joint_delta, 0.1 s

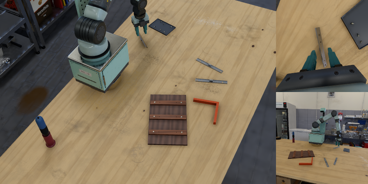R joints -93 51 -7 116 20 14 109, 18 387 53, 1 0 -100, 64 77 1, 40. Camera 917 -1001 1465, -37 53 -77, 86 51 -6

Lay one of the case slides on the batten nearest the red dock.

R502509505497502493499500
